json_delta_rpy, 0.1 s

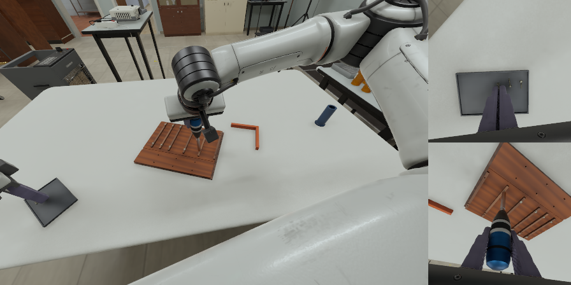R 496 -88 171, 53 -5 -84, 10 100 0, 37. L 482 445 25, 0 0 -100, 72 69 0, 2. Base. Head -20 50. Camera 143 -26 492, 60 -22 -77, -34 -94 0

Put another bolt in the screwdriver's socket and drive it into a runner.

{"right": {"grip": 0.21}, "left": {"grip": 0.00}}
